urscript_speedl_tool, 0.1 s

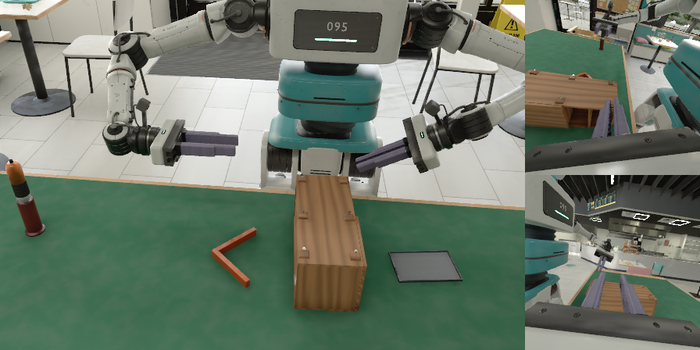R -62 546 900, 100 0 -10, -10 0 -100, 34. L 247 618 938, -84 52 16, -2 -31 95, 6. Base. Camera 813, 1 57 82, 100 -1 0

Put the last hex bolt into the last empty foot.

speedl(in_tool([0.000, 0.000, 0.000, 0.00, 0.00, 0.00]), a=5) # right
rq_move(188) # right
speedl(in_tool([-0.002, 0.001, 0.064, -0.14, 0.53, 0.99]), a=5) # left
rq_move(255) # left
set_base([0.000, 0.000, 0.00])
